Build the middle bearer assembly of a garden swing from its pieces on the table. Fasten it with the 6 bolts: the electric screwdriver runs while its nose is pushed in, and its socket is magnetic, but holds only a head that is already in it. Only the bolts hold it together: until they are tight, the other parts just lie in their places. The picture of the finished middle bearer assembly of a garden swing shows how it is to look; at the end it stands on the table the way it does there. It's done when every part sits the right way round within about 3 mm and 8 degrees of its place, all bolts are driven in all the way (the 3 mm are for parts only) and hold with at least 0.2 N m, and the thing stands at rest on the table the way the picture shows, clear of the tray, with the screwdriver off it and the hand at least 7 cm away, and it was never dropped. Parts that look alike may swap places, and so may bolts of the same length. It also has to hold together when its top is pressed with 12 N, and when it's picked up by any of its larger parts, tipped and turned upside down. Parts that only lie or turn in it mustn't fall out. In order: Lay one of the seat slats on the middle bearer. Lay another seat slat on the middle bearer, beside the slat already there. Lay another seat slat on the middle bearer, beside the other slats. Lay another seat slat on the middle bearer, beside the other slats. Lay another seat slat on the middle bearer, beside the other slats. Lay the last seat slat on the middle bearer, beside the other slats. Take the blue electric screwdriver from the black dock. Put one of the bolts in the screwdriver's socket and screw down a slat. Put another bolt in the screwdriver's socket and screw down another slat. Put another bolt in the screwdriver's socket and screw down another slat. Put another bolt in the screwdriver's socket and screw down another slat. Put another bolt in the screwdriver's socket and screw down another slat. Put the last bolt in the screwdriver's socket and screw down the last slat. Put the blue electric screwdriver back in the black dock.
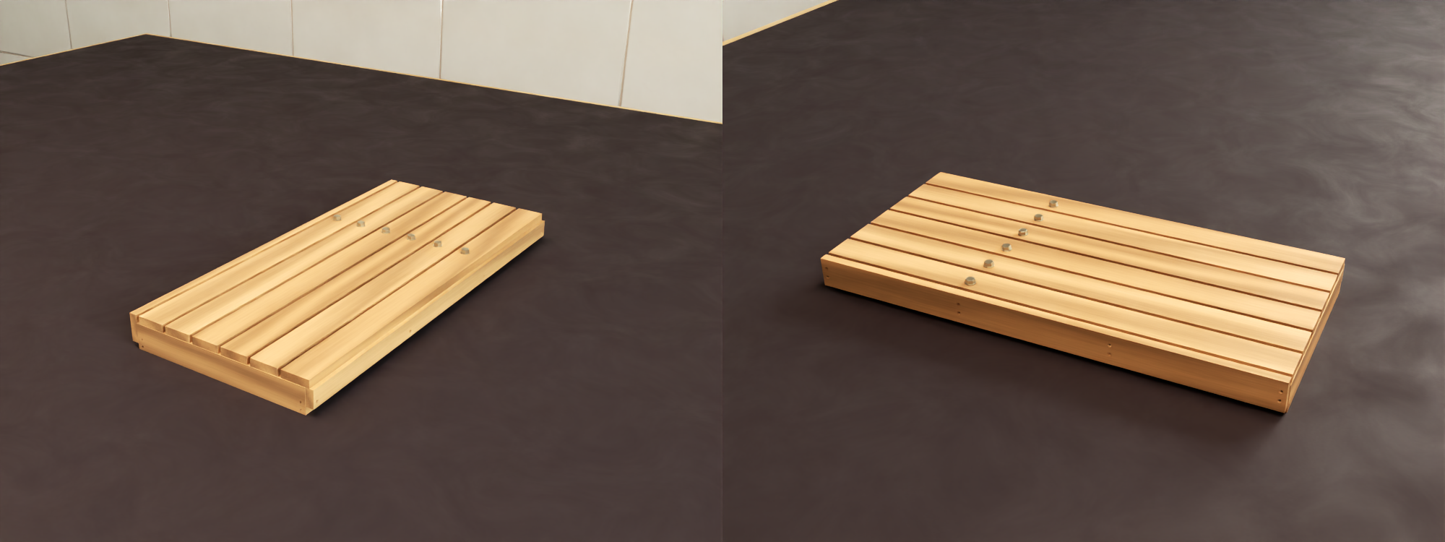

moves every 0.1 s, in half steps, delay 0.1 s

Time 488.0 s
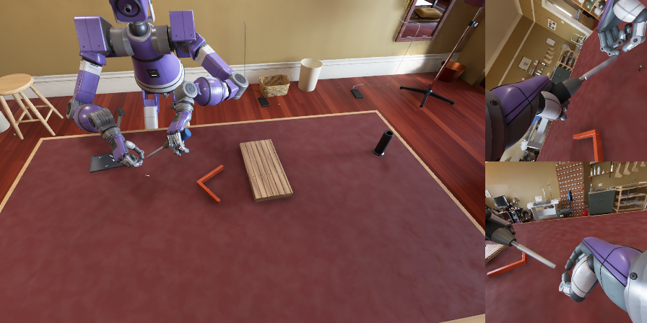C547 R404679416568573503508497400000t518536606i518559608m507543574r490541566e315671486 L447662415531584455544530585000t518435614i521428625m505455621r488437620e492650510

Lm500504498
hold
Lt503484489m501503499
Lm501502500
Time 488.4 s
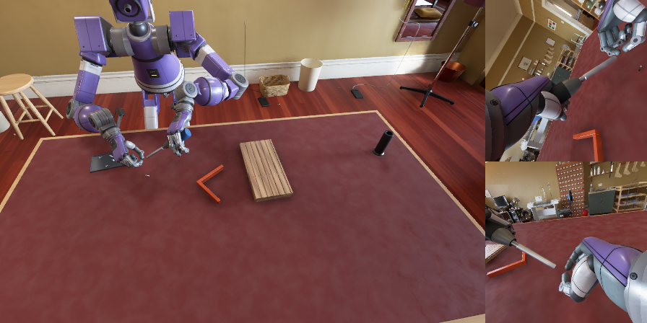C547 R404679416568573503508497400000t518536606i518559608m507543574r490541566e315671486 L447662415531584455544530585000t518436615i521428625m504456621r488437620e492650510

Lm501502499
Lm500504498
Lm500505497
hold
Lm500504498
hold
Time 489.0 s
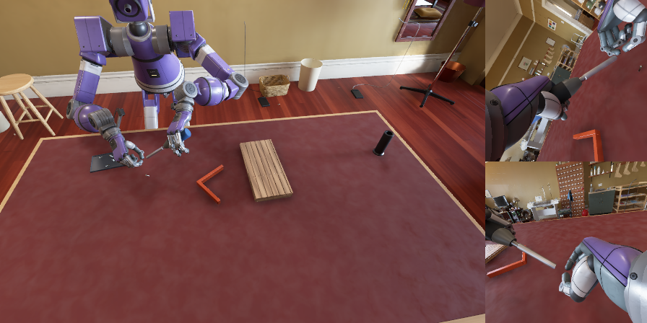C547 R404679416568573503508497400000t518536606i518559608m507543574r490541566e315671486 L447662415531584455544530585000t519436615i521428625m505456621r488437620e492650510

hold
Lm500503499
hold
hold
Lm500503498
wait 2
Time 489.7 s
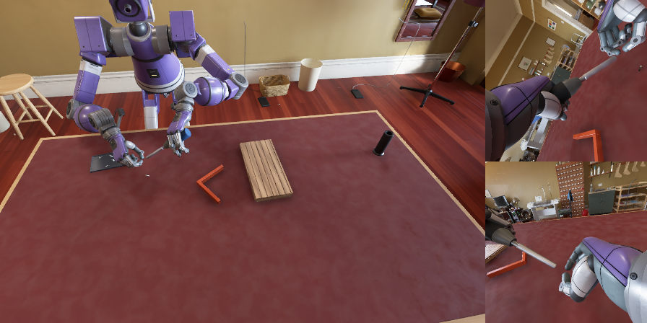C547 R404679416568573503508497400000t518536606i518559608m507543574r490541566e315671486 L447662415531584455544530585000t519436614i521428625m504456621r488437620e492650510

Lm501501500
hold
Lm501502499
Lm500504498
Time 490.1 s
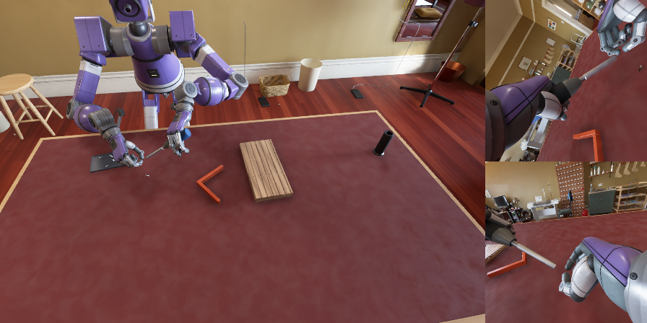C547 R404679416568573503508497400000t518536606i518559608m507543574r490541566e315671486 L447662415531584455544530585000t518435614i521428625m505455621r488437620e492650510

Lm500505497
Lm500504498
Lm501502499
R496500502502500502500t500499500i500501500 L500498496t502484489m501501500
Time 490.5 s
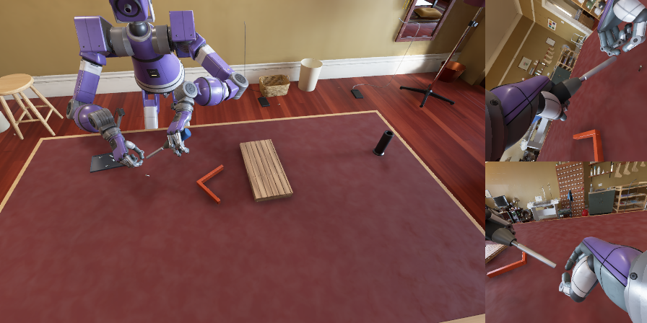C547 R404679416568573503508497400000t518536606i518559608m507543574r490541566e315671486 L447662415531584455544530585000t518435614i521428625m504457620r488437620e492650510

R484502507505504508500 L499500486500506502500
R469506514507508514500t500499500 L498500472502514504500m500504498
R454508524510514521500 L501500456502522506500
R442506526510518525500e472484500 L500498444500526506500
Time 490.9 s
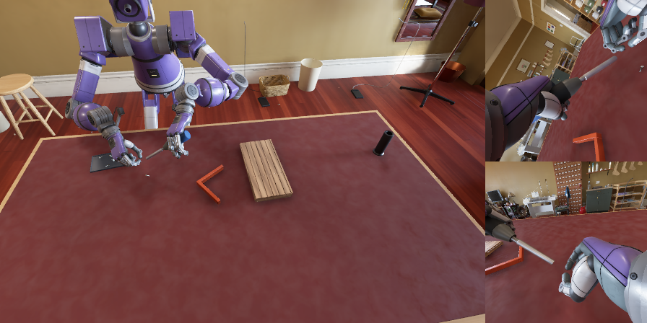C547 R401680418564577504505500400002t518535606i518559608m507543574r490541566e314670486 L447662411528584454548530583000t518435614i521428625m505456621r488437620e492649508

R440504531512518529500 L500500442500528506500m500503498
R440502533512520531500 L498498446500526506500
R440504533510520529500 L497496460498518506500
R440506533508520529500 L496496474498512504500m500502500
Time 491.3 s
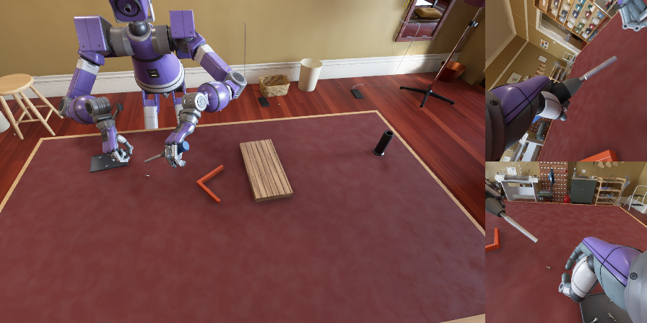C547 R387682424547588502489508401002t518535606i518559608m507543574r490541566e308667486 L446663399515586451562531572000t518435614i521428625m504457620r488437620e490645503

R438506533508522531500 Le499488492
R442506530508522531500 L500496498500502502500
R442512528506522530500 L500498500m501503498
R442520526504522530500
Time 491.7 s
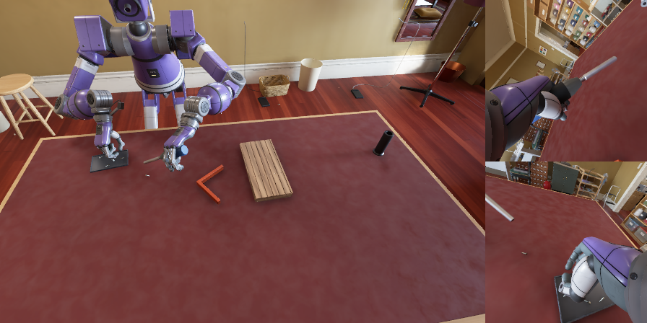C547 R373683431527596501472509405002t518535606i518559608m507543574r490541566e305665486 L445662395511585449565532569000t518435614i521428625m504456621r488437620e489643501

R446528526502522530500
R452530524502520528500
R463524517501516520500e490492497
R475518510501512514500e483476487
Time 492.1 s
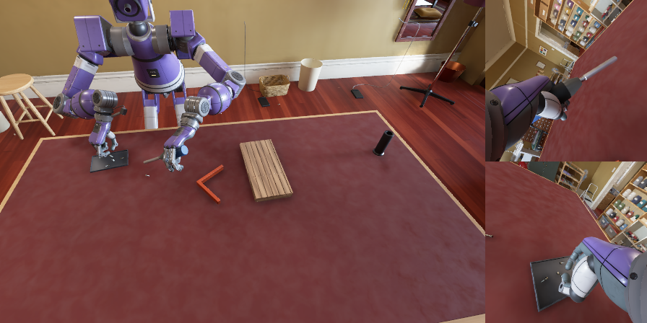C547 R361689437507600500455503411002t518535606i518559608m507543574r490541566e303666487 L445663395511585449565533568000t518435614i521428625m505456621r488437620e489643501

R488508505
hold
Lt503484489
hold
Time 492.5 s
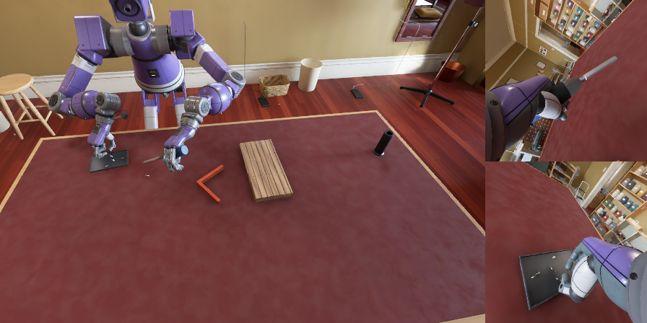C547 R357691438501600501450501413002t518535606i518559608m507543574r490541566e301663486 L445663395511585449565533569000t518435614i521428625m505456621r488437620e489643501

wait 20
R502502498
R507506491
R515512487500502500500
R517518485
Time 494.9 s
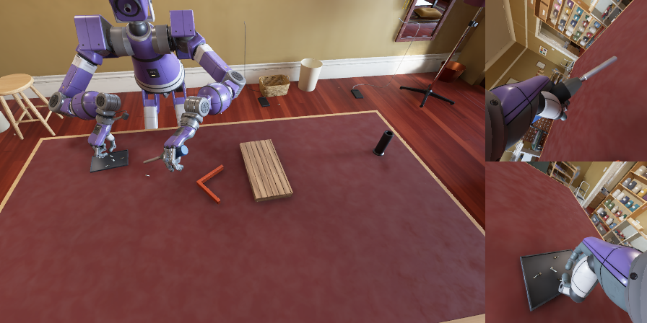C547 R358692437501600501450501413002t518535606i518559608m507543574r490541566e302663486 L445663395511585449565533569000t518435614i521428625m505456621r488437620e489643501

R513522485498502500500
R505522492
R502522498
R500516500500500500500
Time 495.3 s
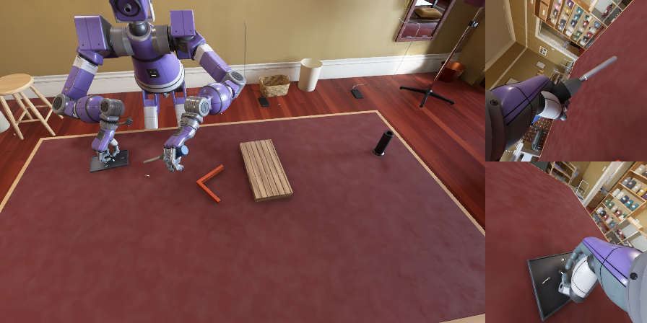C547 R360696435500600500449500414002t518535606i518560608m507543574r490541566e305665485 L445663395511585449565533569000t518435614i521428625m505456621r488437620e489643501

R500512500
R500510502
R500508502
R500508502
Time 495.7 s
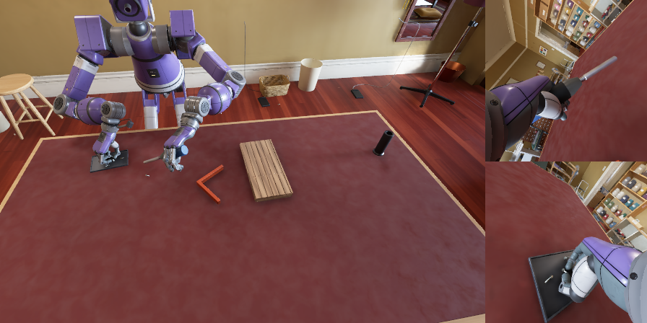C547 R360699434500600500449500414002t518535606i518559607m507543574r490541566e305666486 L445662395511585449565533568000t518435614i521428625m505456621r488437620e489643501

hold
Rt500502499i500499500
Rt500505498i500496499m500500497r500500497
Rt501506497i501495498
Rm500500497r500500497
Rm500500497r500500497
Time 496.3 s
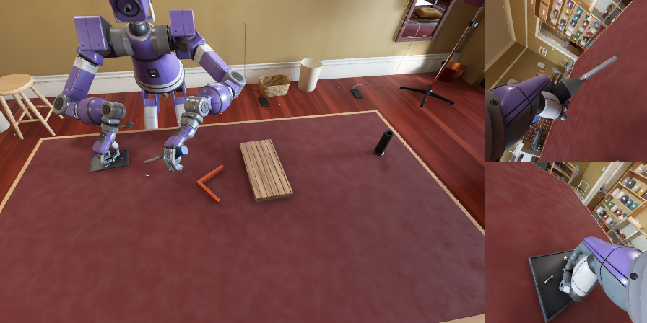C547 R360699434501600500449500414000t518539604i519556605m507543572r490541564e305666486 L445663395511585449565533569000t518435614i521428625m505456621r488437620e489643501

Rt500502500m500500497
Ri500498501m500500497r500500497
Rm500500497r500500497
Rm500500497
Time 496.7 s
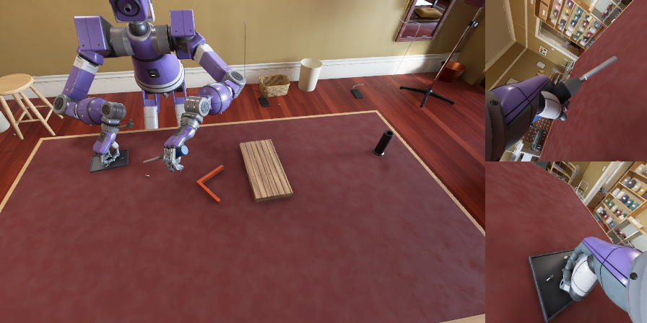C547 R360699434501600500449500414000t518540604i519555605m507543568r490541560e305666486 L445663395511585449565533569000t518435614i521428625m505456621r488437620e489643501

Rt500501500i500499501m500500497r500501498
Ri500500501m500501498
Rt500502499i500498500m500501500r500501499
Rt500503499m500501500r500501499
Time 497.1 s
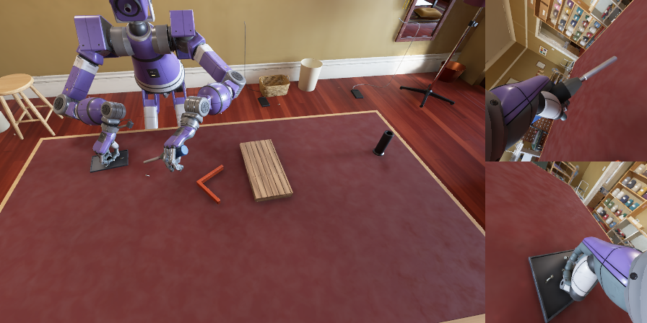C547 R360699434501600500449500414000t518540604i519555605m507544564r490541557e305666486 L445663395511585449565533568000t518435614i521428625m505456621r488437620e489643501

hold
Ri500497500m500500499
R500504502t501504499m500500499
hold
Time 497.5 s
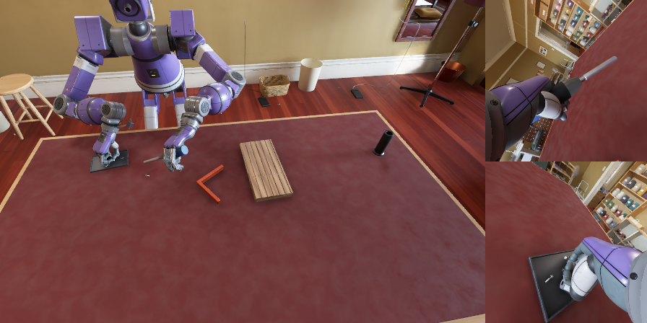C547 R361699434501600500449500414000t518540605i519555606m507544564r490542557e305666486 L445663395511585449565533569000t518435614i521428625m505456621r488437620e489643501

Ri501496499 Lt503484488
R502504502t501505498r499501499
R502500502m500501499
R500496502 Lt503485490
R500488502i500495498e497492492
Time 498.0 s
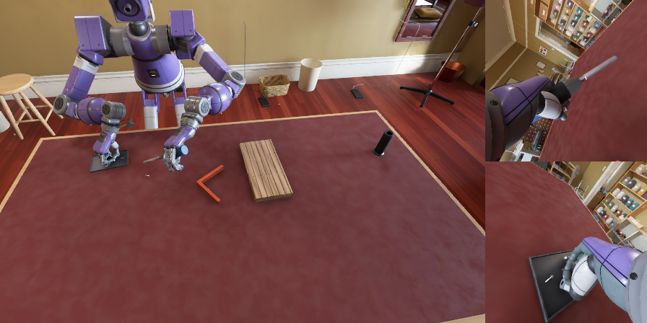C547 R361699434501600500449500414000t518541605i520555607m507545563r489543556e305666486 L445663395511585449565533569000t519435614i521427625m505456621r488437620e489643501

R500482500 Lt502485489
R500478498 Lt502484488
R500478498
R500482500 Lt502485490
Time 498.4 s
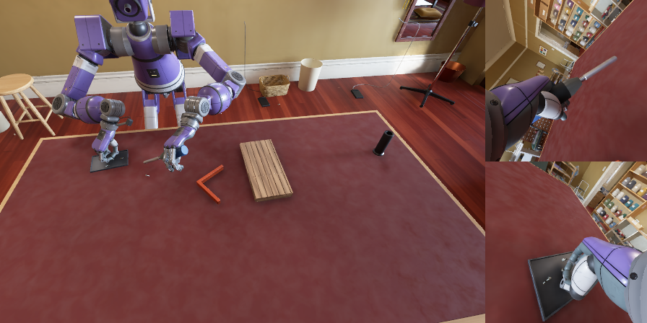C547 R361695434500600500449500414000t518541605i519554607m507546563r489543556e305664484 L445663395511585449565533569000t519435614i521427625m505456621r488437620e489643501

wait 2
Lt503484489
Lt503484488
Ri501495497
R504494498500500498500
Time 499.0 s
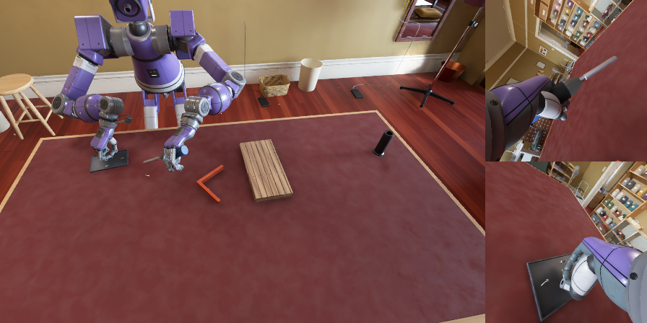C547 R361693434500600500449501414000t518541605i519554607m507546563r489543556e306664484 L445663395511585449565533569000t519435614i521427625m505456621r488437620e489643501

R512486493500498494500 Lt502485490
R525480484497494486500t500504498
R540480475492488477500
R552482468490486473500 Lt502484489
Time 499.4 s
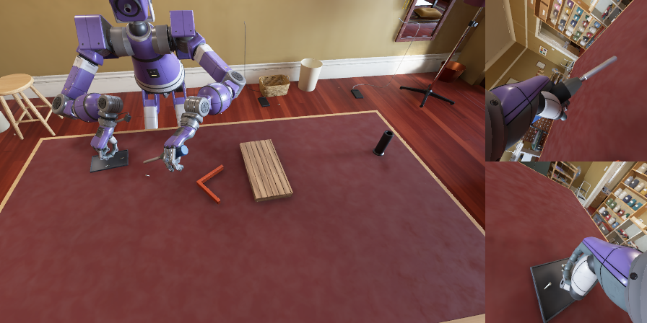C547 R364690432506600499451502413000t518541605i519554607m507546563r489543556e307663483 L445663395511585449565533569000t519435614i521427625m505456621r488437620e489643501

R557482464490486471500
R561482463490484469500e508502497
R562482467488484467500
R558482468486486469500
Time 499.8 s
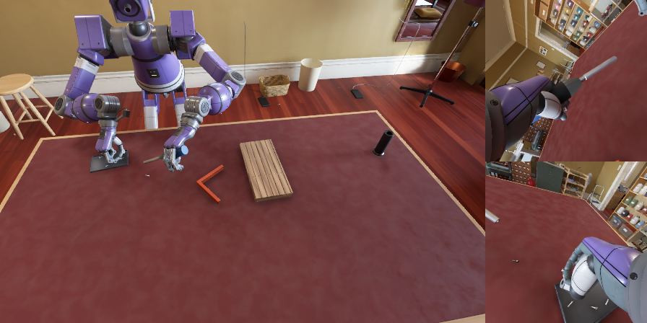C547 R377686424528596494462505408000t518541605i519554607m507546563r489543556e309664482 L445663395511585449565533569000t519435614i521427625m505456621r488437620e489643501

R554482468486486469500
R556482466484486467500
R555484462484488469500
R555486464484488471500
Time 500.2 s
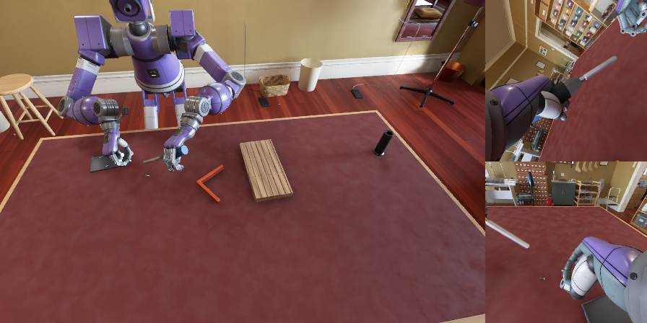C547 R391682417550586489473503404000t518541605i519554607m507546563r489543556e312666483 L445663395511585449565533569000t519435614i521427625m505456621r488437620e489643501

R552486468484488473500e516508501
R540488477489494481500
R527490488493498490500
R516494495
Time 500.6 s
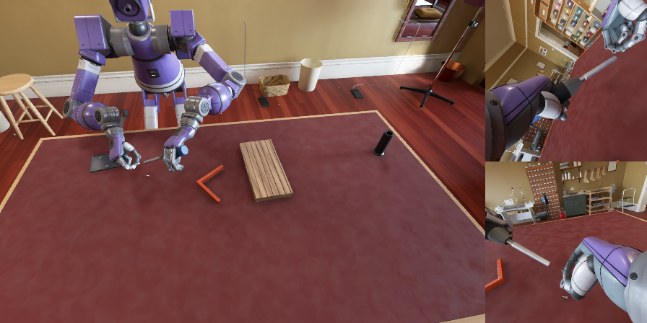C547 R402678410566574485481497402000t518541605i519554607m507546563r489543556e316668482 L445663395511585449565533569000t519435614i521427625m505456621r488437620e489643501

hold
R502498500500500498500
hold
Lm500502499
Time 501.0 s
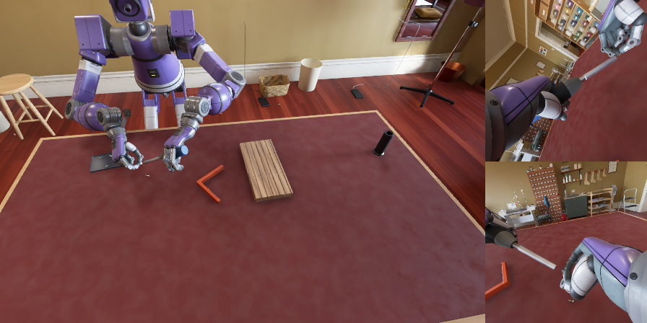C547 R405677409567572485481496402000t518541605i519554607m507546563r489543556e318668482 L445663395511585449565533569000t519435614i521427625m505456621r488437620e489643501

hold
Lt503484488
hold
hold
Lt502485489
Lt502485490
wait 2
R508498499 Lt502484488
R514494499
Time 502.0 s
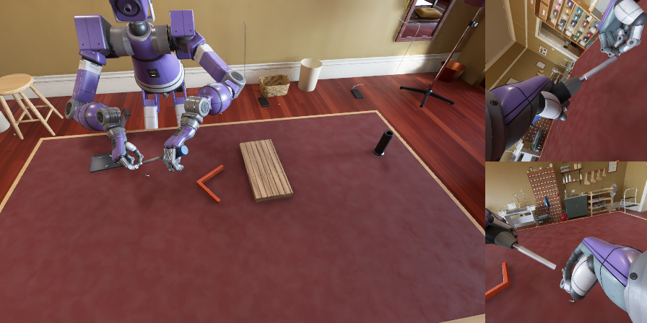C547 R405677409567572485481496402000t518541605i519554607m507546563r489543556e318668482 L445663395511585449565533569000t519435614i521427625m504456621r488437620e489643501

R514494497
R510494497 Lt502485490
R506494500
R504496500
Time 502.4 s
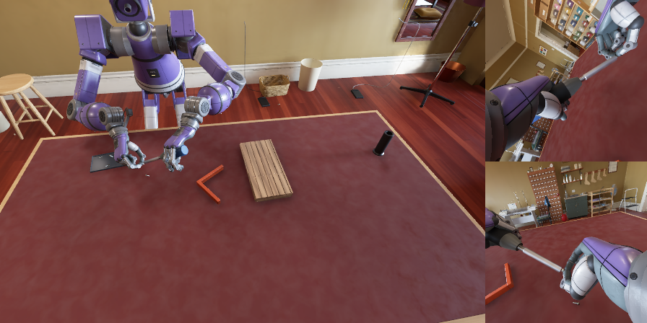C547 R407676408567572485481496402000t518541605i519554607m507546563r489543556e320668481 L445663395511585449565533569000t518435614i521427625m504456621r488437620e489643501

Lt503484489
hold
Ri501495496
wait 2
R502500500502498500500t500503499
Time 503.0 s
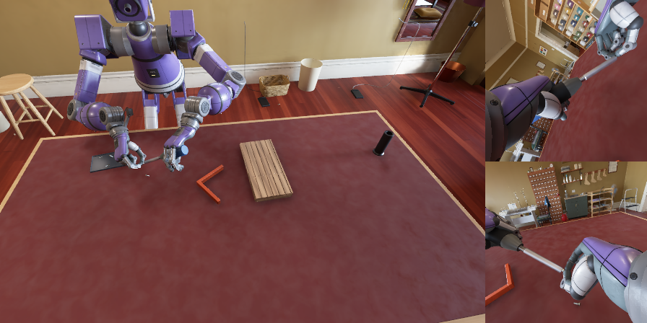C547 R408675408567572485481496402000t518541605i519554607m507546563r489543556e321668480 L445662395511585449565533569000t519435614i521427625m504456621r488437620e489643501

R502502500508494499500
R502502500516490497500
R502500498522486496500i501495497
R500500498526484496500
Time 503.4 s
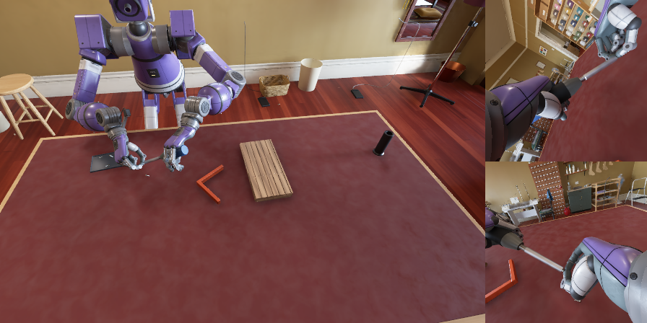C547 R408676409569572495487505401000t517541605i519554607m507546563r489543556e320667479 L445663395511585449565533568000t519435614i521427625m504456621r488437620e489643501

R500500498526482494500t501502500i501496498m500499501r501499501
R500498498526482494500i501496497
R502498498526482494500m500499502
R502498500524484494500t500501500r500500501
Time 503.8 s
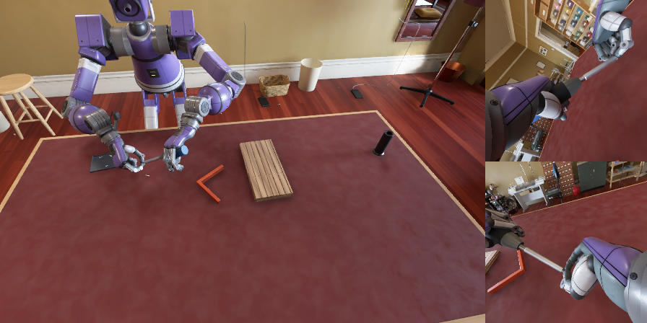C547 R408676409571568518501525403000t518541606i519554607m507545563r490543556e321662475 L445662395511585449565533568000t519435614i521427625m504456621r488437620e489643501

R500498500520488495500t500502499m500500502r500500502
R500498500514492497500
Rt501504498i501495497m499500500r499500500
Rt501505498m500500499r500500499 Lt502484488
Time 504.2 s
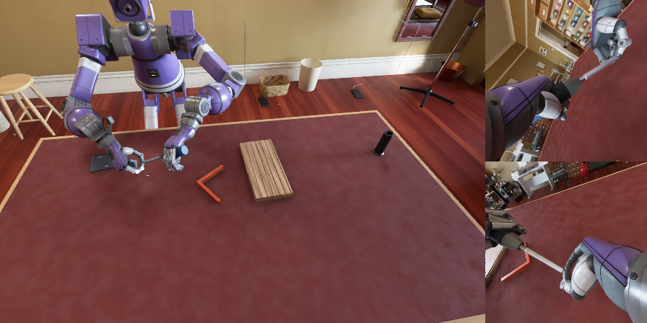C547 R408676410571562532510537408000t518540606i519553606m507544565r490542558e323659471 L445663395511586449565533568000t519435614i521427625m504456621r488437620e489643501

Rm500501498r500500498
Lt502484489
Rr500501499
R500500498504496500500m500500499 Lt502485489
R500500498512492497500t501505497i501497499
